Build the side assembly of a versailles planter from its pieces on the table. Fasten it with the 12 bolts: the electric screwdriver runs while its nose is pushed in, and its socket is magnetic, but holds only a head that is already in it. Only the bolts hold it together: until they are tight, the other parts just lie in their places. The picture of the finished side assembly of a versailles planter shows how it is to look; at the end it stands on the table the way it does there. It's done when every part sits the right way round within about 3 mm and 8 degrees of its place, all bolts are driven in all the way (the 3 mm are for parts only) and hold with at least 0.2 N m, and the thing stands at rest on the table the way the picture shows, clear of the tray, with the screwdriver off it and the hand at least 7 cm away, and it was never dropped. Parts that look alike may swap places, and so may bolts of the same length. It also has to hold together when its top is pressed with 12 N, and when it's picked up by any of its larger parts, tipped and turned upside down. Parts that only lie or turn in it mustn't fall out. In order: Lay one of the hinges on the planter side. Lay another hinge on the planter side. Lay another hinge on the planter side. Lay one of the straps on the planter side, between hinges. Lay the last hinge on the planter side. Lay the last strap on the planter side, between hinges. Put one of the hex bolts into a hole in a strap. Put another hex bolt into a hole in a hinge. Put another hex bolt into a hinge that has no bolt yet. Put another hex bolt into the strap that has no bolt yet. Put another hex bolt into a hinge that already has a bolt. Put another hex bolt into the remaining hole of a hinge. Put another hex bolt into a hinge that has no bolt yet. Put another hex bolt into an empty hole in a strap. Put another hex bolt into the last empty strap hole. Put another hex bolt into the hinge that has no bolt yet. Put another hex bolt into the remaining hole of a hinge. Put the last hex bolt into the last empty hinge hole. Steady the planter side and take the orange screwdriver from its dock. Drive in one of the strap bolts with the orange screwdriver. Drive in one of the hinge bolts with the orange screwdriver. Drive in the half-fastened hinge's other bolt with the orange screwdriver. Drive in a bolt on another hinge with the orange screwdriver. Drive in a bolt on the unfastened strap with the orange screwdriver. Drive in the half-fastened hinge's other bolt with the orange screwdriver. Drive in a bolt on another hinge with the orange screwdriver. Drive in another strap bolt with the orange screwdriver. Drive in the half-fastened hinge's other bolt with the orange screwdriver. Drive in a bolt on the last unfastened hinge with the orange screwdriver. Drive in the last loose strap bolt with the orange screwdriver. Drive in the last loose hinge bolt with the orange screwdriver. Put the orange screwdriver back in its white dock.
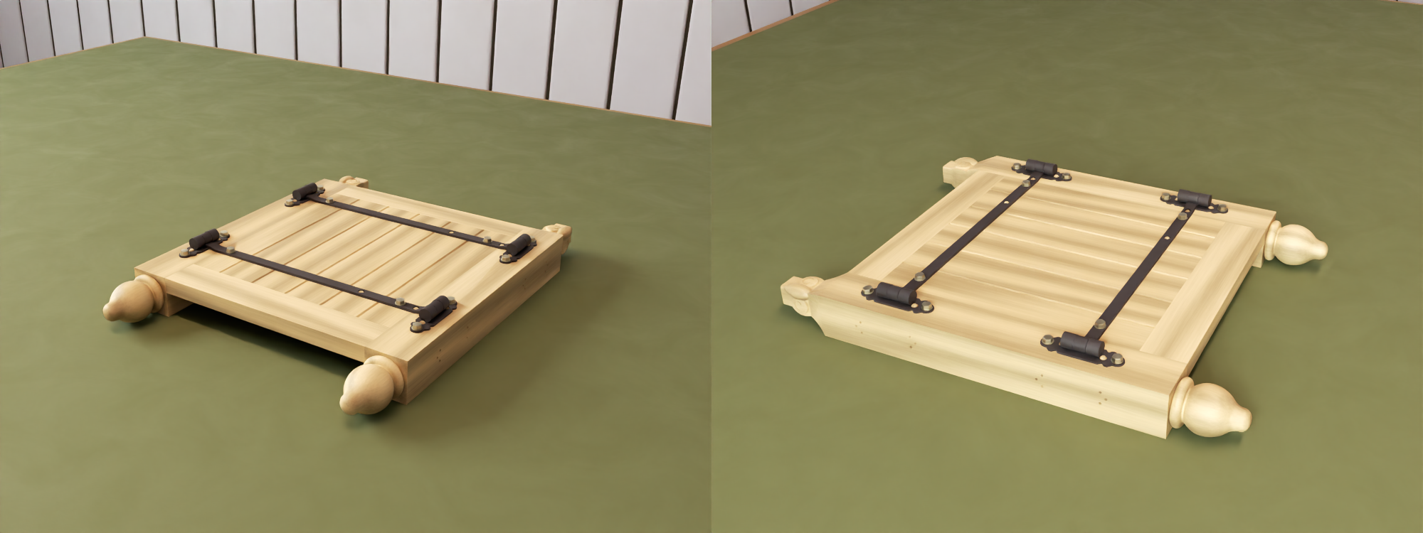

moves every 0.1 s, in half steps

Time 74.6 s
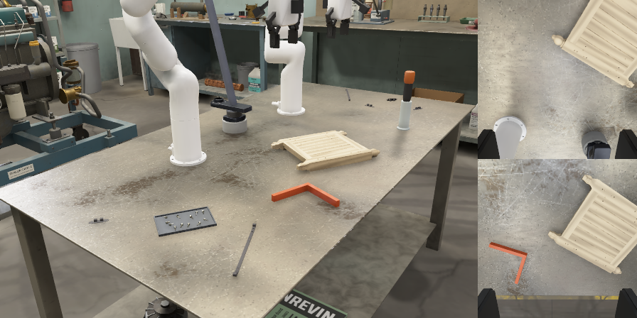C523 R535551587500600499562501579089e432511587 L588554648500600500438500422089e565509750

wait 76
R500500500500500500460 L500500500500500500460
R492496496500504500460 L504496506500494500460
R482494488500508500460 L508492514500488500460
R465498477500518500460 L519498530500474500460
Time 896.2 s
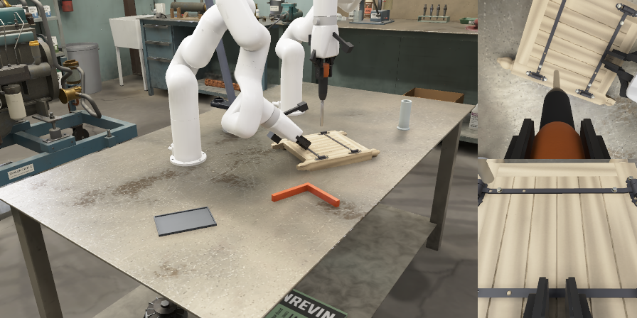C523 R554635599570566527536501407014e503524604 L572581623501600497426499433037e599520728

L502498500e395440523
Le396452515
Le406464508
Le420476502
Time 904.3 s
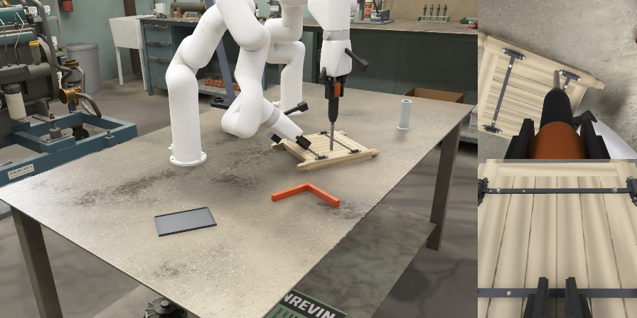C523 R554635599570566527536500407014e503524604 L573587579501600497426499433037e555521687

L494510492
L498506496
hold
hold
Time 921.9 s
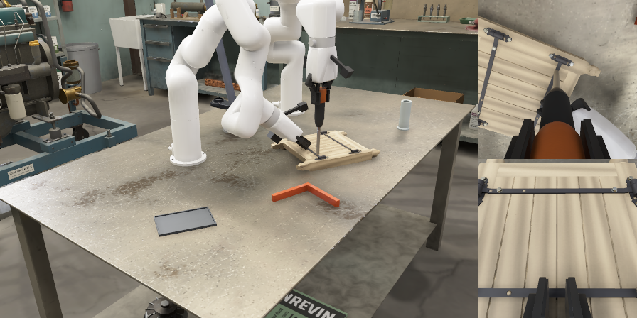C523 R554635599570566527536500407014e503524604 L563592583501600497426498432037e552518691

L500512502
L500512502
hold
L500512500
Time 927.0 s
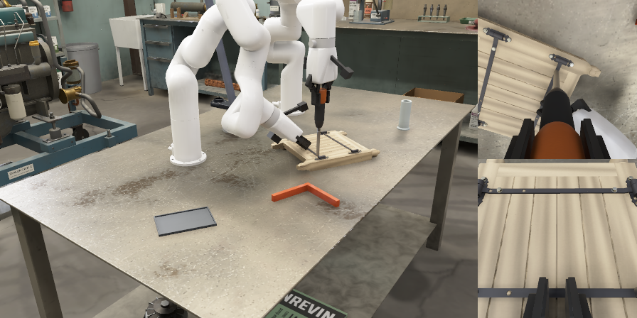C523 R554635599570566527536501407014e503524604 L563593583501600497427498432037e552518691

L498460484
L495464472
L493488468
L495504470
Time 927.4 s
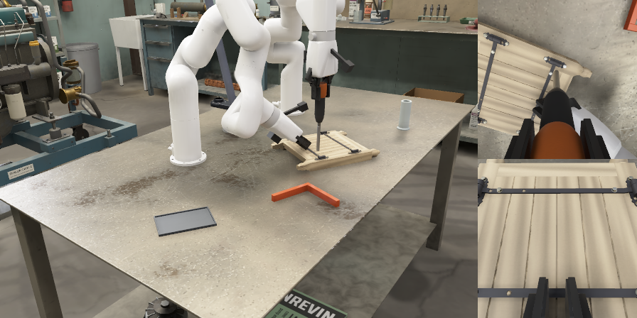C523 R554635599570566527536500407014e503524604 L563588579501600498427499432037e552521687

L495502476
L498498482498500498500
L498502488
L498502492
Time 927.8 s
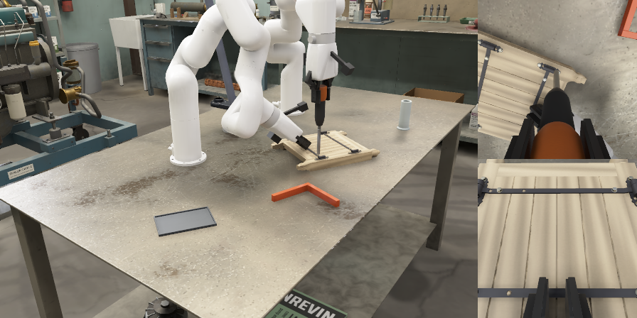C523 R554635599570566527536500407014e503524604 L562588575502600497426499432037e552524683

L500498496498500500500
hold
hold
hold
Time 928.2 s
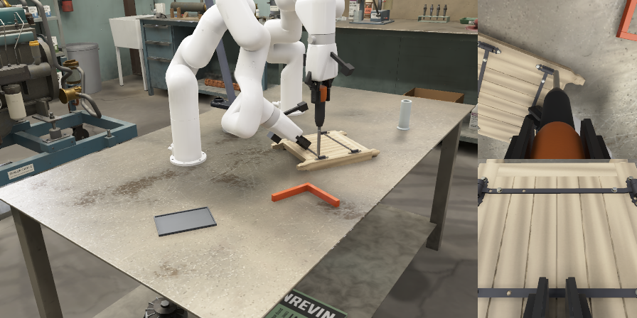C523 R554635599570566527536500407014e503524604 L562588574502600496426499432037e552524683

hold
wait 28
L498500502
L494502506
L490504508
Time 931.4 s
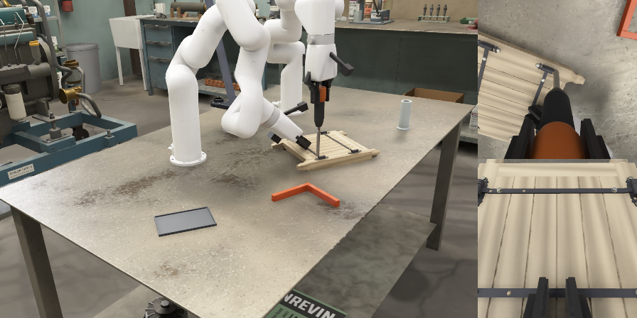C523 R554635599570566527536500407014e503524604 L561589575502600496427499432037e552523683

L492506508
L496508506
L500508502
L500504498
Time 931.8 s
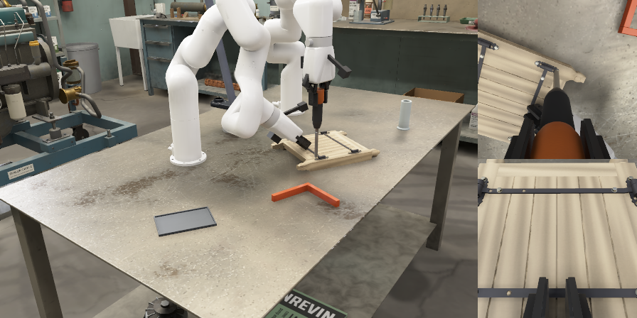C523 R554635599570566527536501407014e503524604 L560591576502600496426499432037e552522684

L500504498
L500504500
L500502500
L500504500
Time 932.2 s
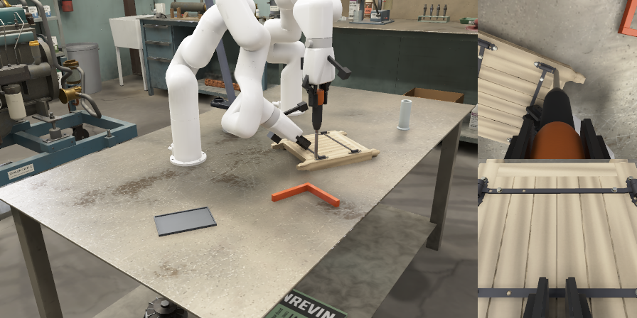C523 R554635599570566527536500407014e503524604 L560591576501600496426499432037e552523684

L500506500
hold
L500508502
hold
L500510500
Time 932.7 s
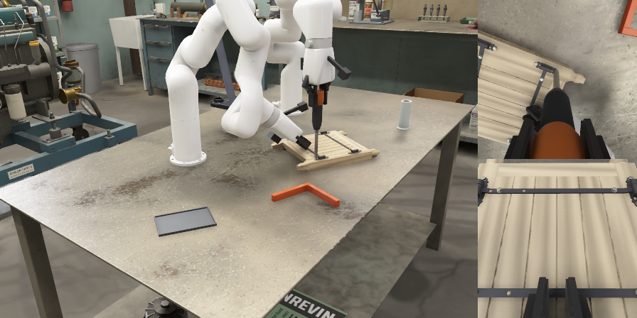C523 R554635599570566527536500407014e503524604 L560592576502600496426499432037e552523684

L500510500
L500512500
L500512502
L500514502
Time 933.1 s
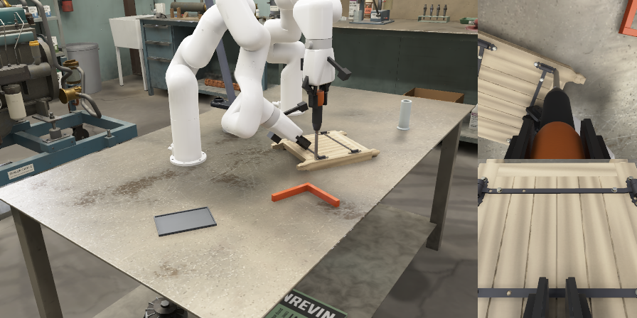C523 R554635599570566527536500407014e503524604 L560592576502600496426499432037e552523684

hold
L500510500
L500512500
L500514500
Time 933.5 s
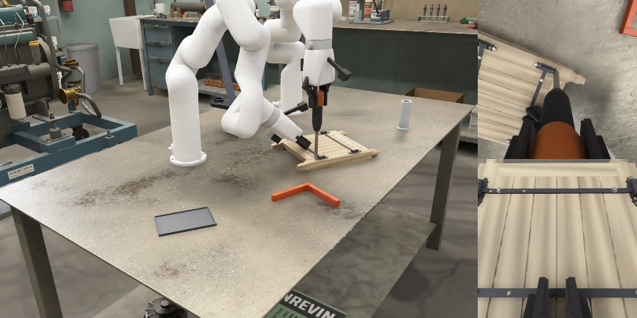C523 R554635599570566527536500407014e503524604 L560592575502600497426499432037e552523684

hold
hold
hold
hold
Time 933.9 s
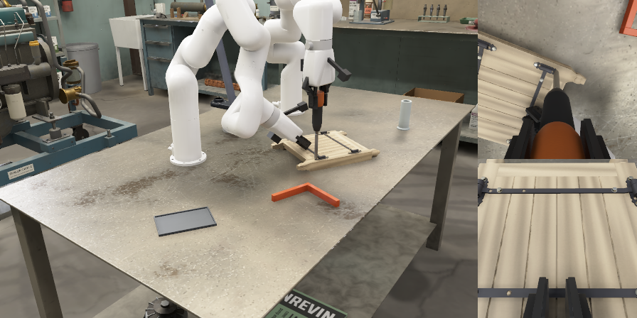C523 R554635599570566527536500407014e503524604 L560593575502600497426499432037e552523684

hold
L500512502
hold
hold
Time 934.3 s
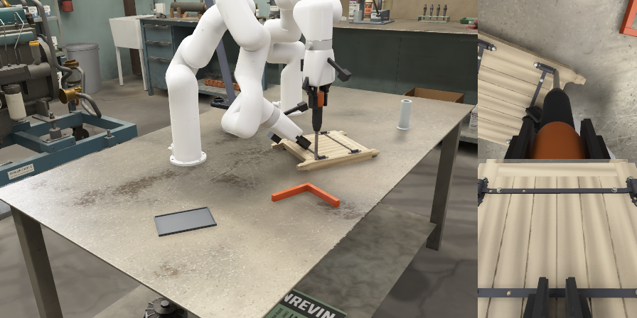C523 R554635599570566527536500407014e503524604 L560593575501600496427499432037e552523684

L500512500
hold
hold
hold
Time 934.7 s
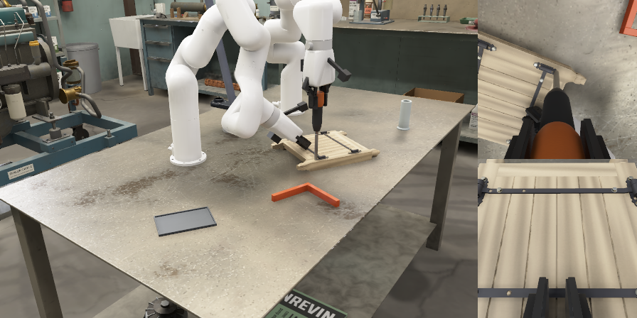C523 R554635599570566527536500407014e503524604 L560593575501600497427499432037e552523684

hold
hold
hold
hold
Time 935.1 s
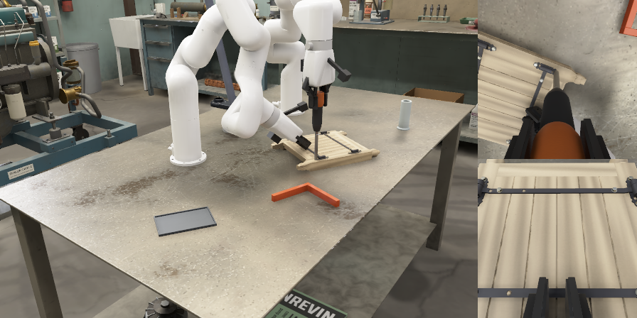C523 R554635599570566527536500407014e503524604 L560593575501600497427499432037e552523684

hold
hold
hold
hold
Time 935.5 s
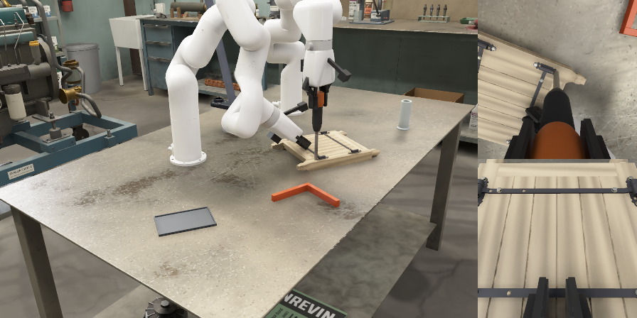C523 R554635599570566527536500407014e503524604 L560593575501600497427499432037e552523684

hold
L500512502
L500514502
L500516502
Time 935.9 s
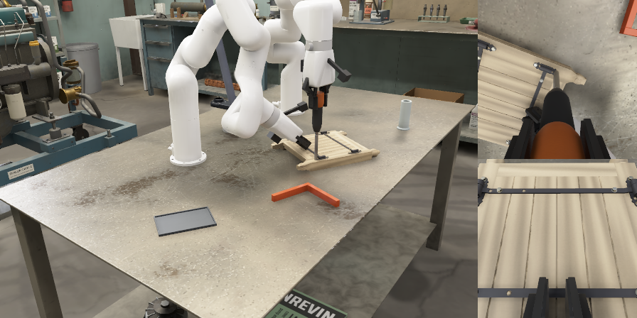C523 R554635599570566527536500407014e503524604 L560593575501600496427499432037e552523684

hold
L500516500
hold
hold
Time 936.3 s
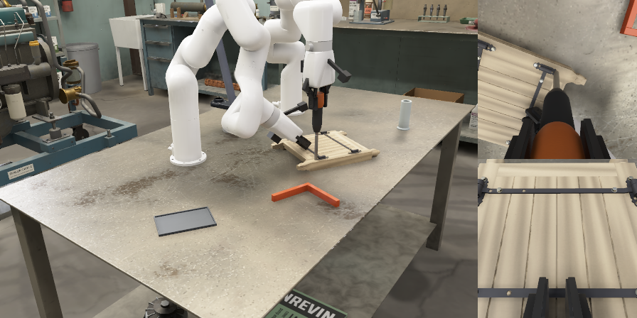C523 R554635599570566527536500407014e503524604 L560594575501600497427499432037e552523684

hold
hold
hold
L500514502
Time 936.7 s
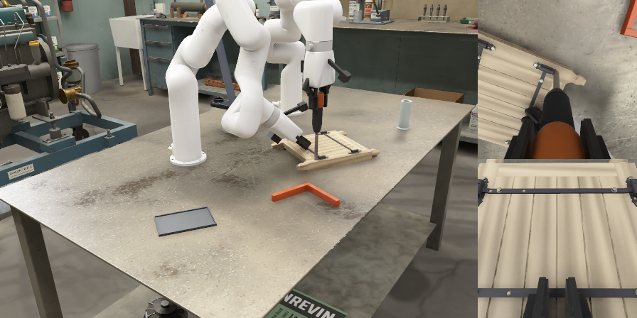C523 R554635599570566527536500407014e503524604 L560594575501600497427499431037e552523684

hold
hold
hold
hold
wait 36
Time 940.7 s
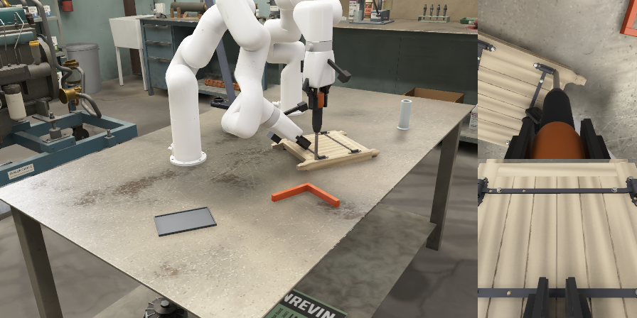C523 R554635599570566527536500407014e503524604 L560594575501600496426499432037e552523684

hold
hold
hold
hold
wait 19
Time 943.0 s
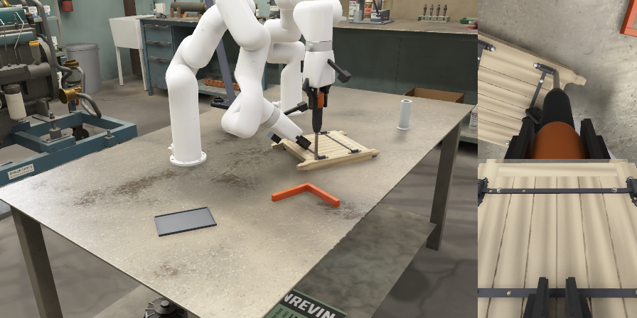C523 R554635599570566527536500407014e503524604 L560594575501600496426499432037e552523684

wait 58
L500504502
L500490502
L500462504
L502430504500498500500e496498504
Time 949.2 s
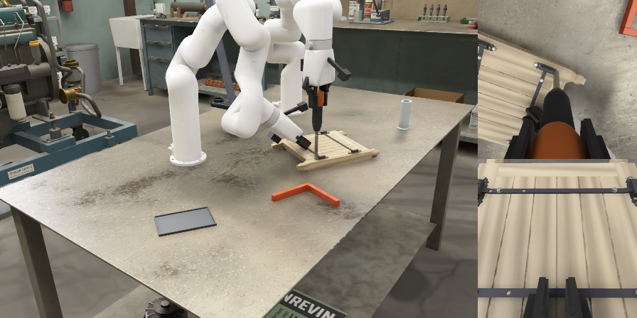C523 R554635599570566527536501407014e503524604 L560592576502600496426499432037e552522685

L518400514502494500500
L535400529502490500500
L553412545500484500500
L561422553498482500500
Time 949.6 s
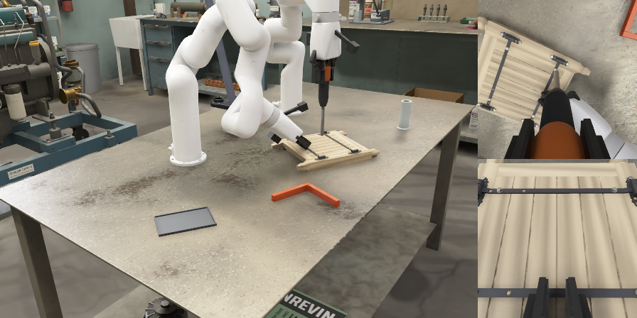C523 R554635599570566527536501407014e503524604 L566572582502600497431499427037e553519689

L572436560500480500500
L576446564502478502500
L576452566500476500500
L578452568500476500500
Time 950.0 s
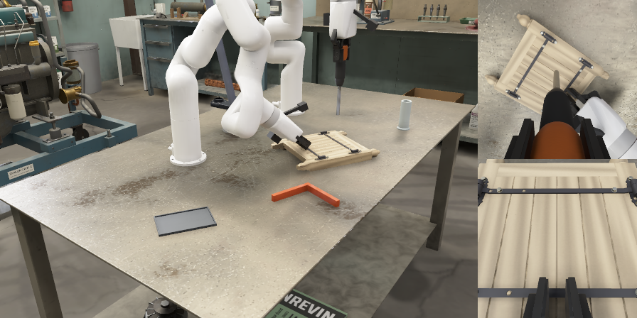C523 R554635599570566527536501407014e503524604 L582560595502600497444498417037e557513700

L580460568500476500500
L580468570502476500500
L582474572500476500500
L584476574500476500500
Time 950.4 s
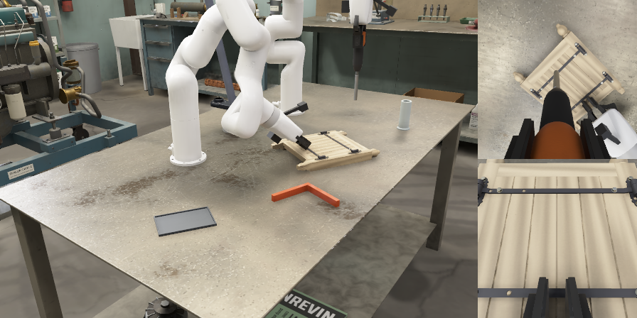C523 R554635599570566527536501407014e503524604 L599553610503600497459498409037e561509710

L586480574500474500500
R498510500498500504506 L586482574500474500500
R498500500 L588488574500474500500
R496484500 L586492574502476500500
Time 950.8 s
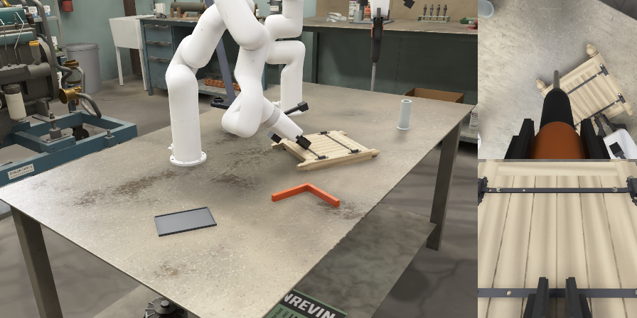C523 R554635599570566527536500407014e501523604 L615551624503600497475498403037e563507717

R496456498 L588494576502474500500
R498430498 L584496572500476500500
R490418496 L584502572500476500500
R480412496 L586506572500474500500
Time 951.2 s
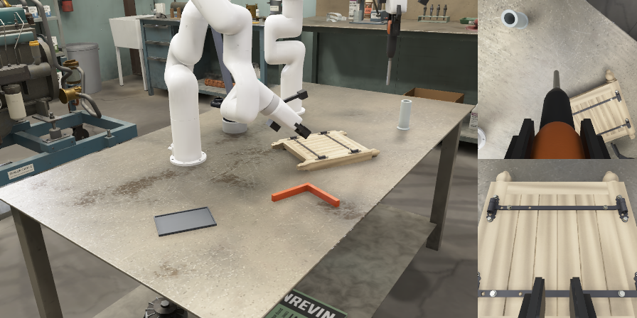C523 R553623599569567527536500407020e480511599 L635550641503600499495499400037e565507721

R476420493 L586514572500474500500
R478436491 L584522572500476498500
R484454492e399504468 L580538572500476498500
R488466492 L574550568500478500500
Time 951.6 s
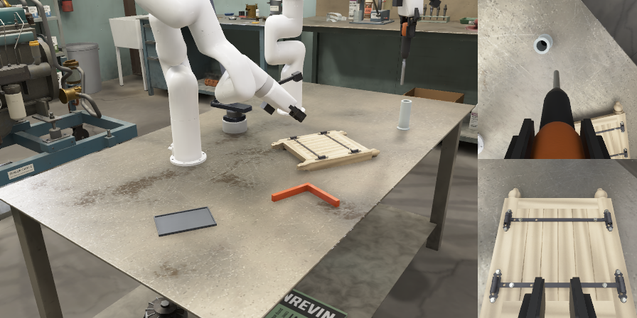C523 R549609598570567526535500406020e448507589 L652555656504600499513499401037e567507722

R492478496 L553572551500484500500
R494484494 L529588529500490500500
L510602510
R500498498 L502604502
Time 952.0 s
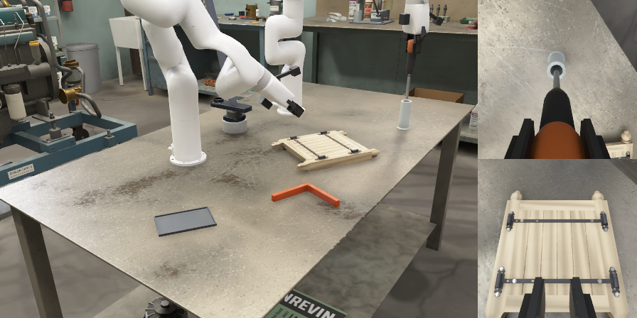C523 R547605597569567526536500407020e442508588 L660570664503600500522499402037e568507721

L498596498
L498576496
L500556496
L500542498
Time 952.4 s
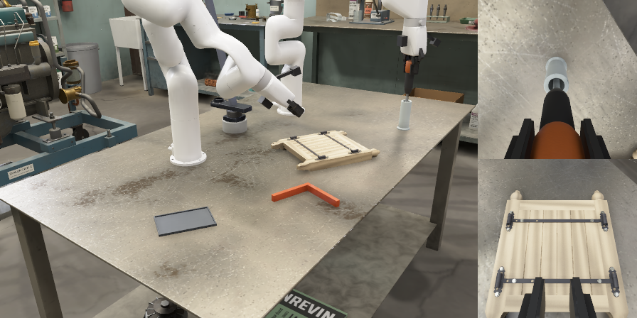C523 R547605597569567527536500407020e442508588 L660591664503600500522499402037e569508719

L500526498e498502488
L498522500
L500510498
hold
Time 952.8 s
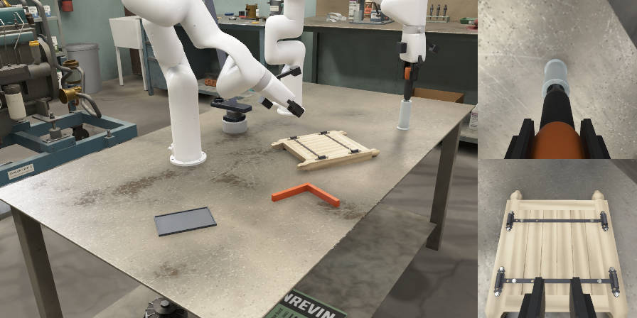C523 R547605597569567527536500407020e442508588 L661595664504600500522499402037e569508717

hold
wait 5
L498500500
L498506500
L500510500
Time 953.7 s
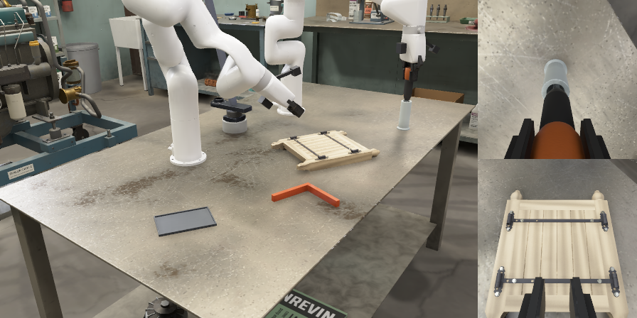C523 R547605597569567527536500407020e442508588 L661596664504600499522499402037e569508717

L500512500
L500510500
L500510500
L500508500
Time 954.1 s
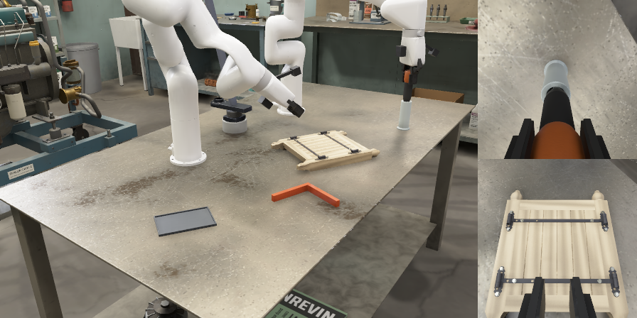C523 R547605597569567527536500407020e442508588 L661599664503600500522499402037e569509716

L500506500
L500504498
hold
L500498500
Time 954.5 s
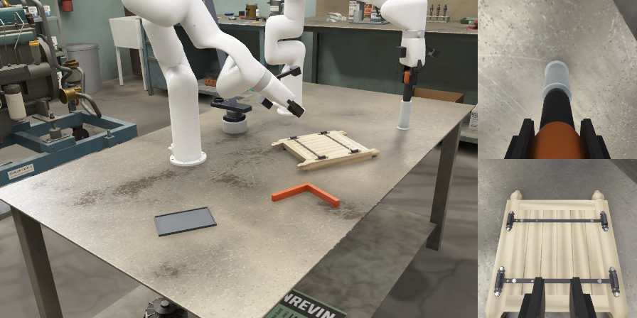C523 R547605597569567527536500407020e442508588 L661599664503600500522499402037e570509715

hold
hold
L500498498
hold
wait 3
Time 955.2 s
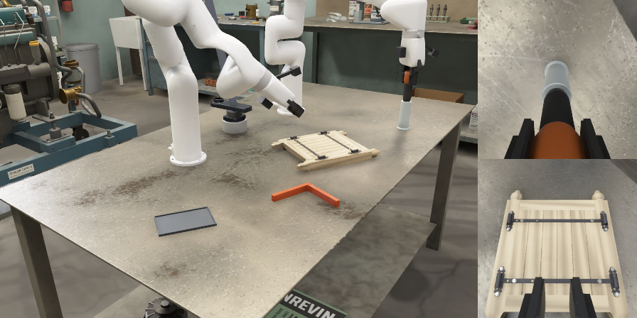C523 R547605597569567527536500407020e442508588 L660599664504600500522499402037e570509716

hold
L500500498498500500525
hold
hold
L500502502
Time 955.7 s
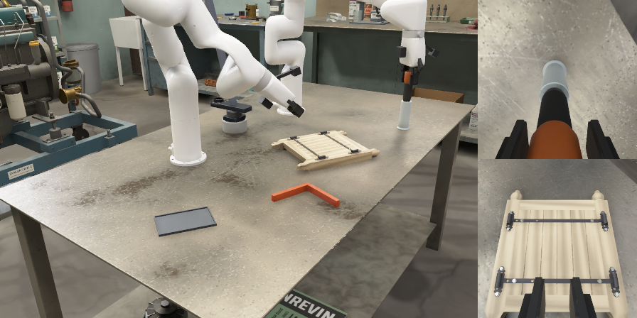C523 R547605597569567527536500407020e442508588 L660599663504600499522499402053e570509716

hold
hold
hold
L500492502
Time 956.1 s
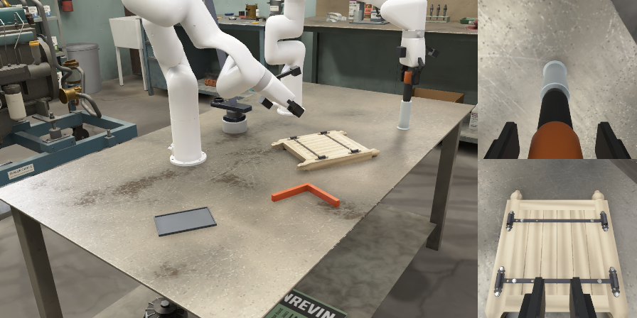C523 R547605597569567527536500407020e442508588 L661599664504600499522498402062e570509716

L500478502
L500460500
L500448500
L500438498
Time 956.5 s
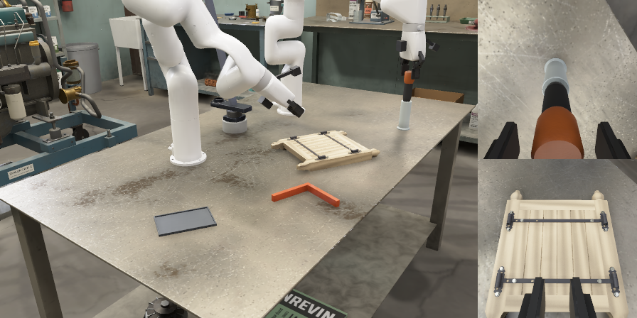C523 R547605597569567527536500407020e442508588 L660592664504600499522498402062e569508719

L500436500500500500527
L500442500
L500454500
L498468500
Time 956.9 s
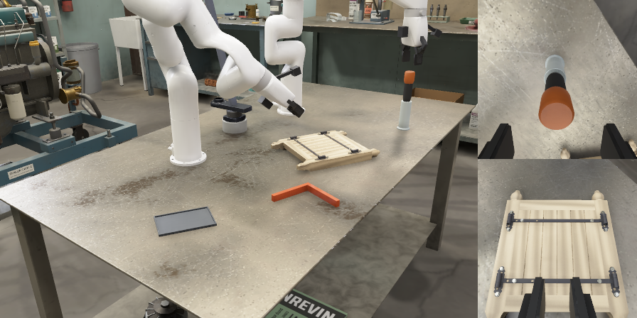C523 R547605597569567527536500407020e442508588 L661581664504600499522498402070e568507721

L500476500
L500482500
L500486498
hold
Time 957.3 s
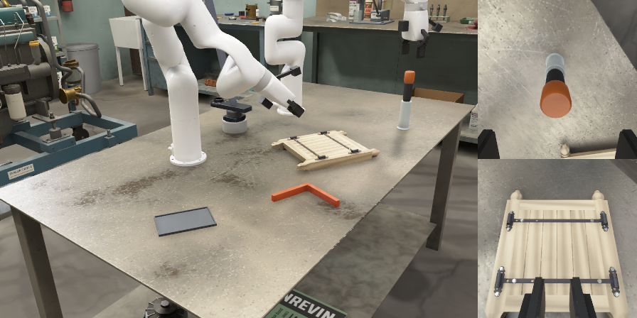C523 R547605597569567527536500407020e442508588 L660576664504600499522498402089e568507722

L500498500
hold
hold
hold
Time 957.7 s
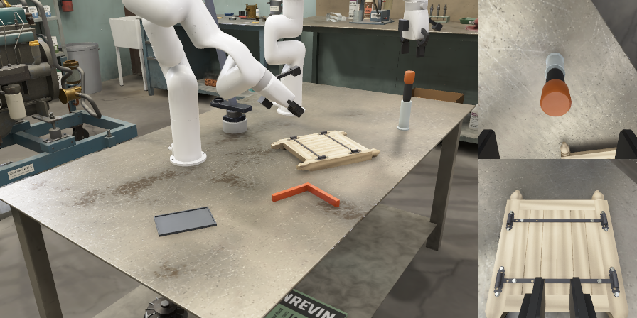C523 R547605597569567527536500407020e442508588 L660576664504600499522498402089e568507722

hold
hold
hold
hold
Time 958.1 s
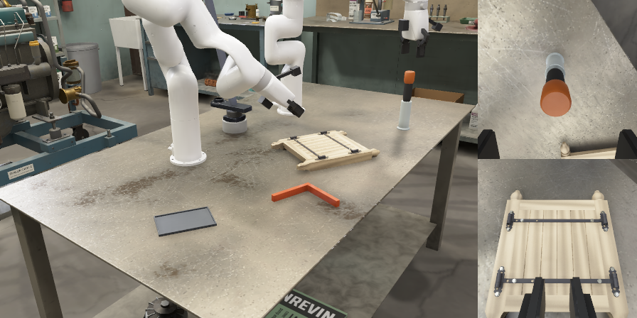C523 R547605597569567527536500407020e442508588 L660576664504600499522498402089e568507722

done
